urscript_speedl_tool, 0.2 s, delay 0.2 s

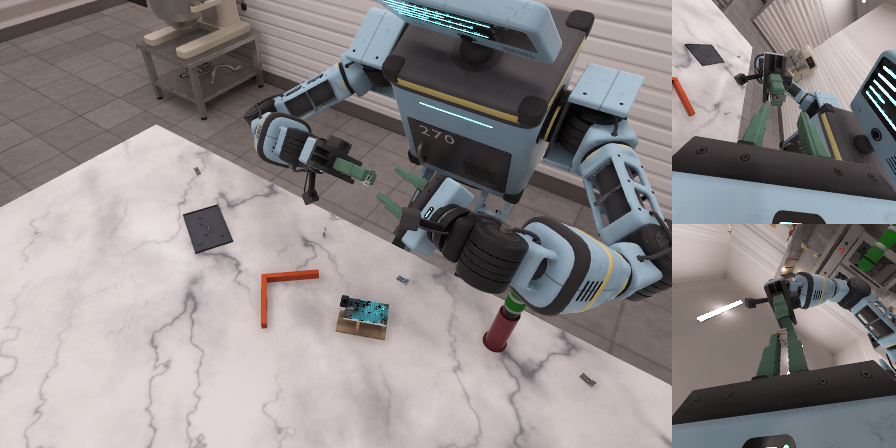R 54 463 574, 60 -26 -75, 69 65 33, 12. L 98 446 525, -49 17 86, 56 -69 46, 40. Base. Camera 798, 1 71 70, 100 -1 0

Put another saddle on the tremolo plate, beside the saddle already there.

speedl(in_tool([-0.004, 0.000, 0.014, 0.04, -0.03, -0.04]), a=5) # right
rq_move(255) # right
speedl(in_tool([-0.001, 0.000, 0.004, 0.00, 0.00, 0.00]), a=5) # left
rq_move(163) # left
set_base([0.000, 0.000, 0.00])
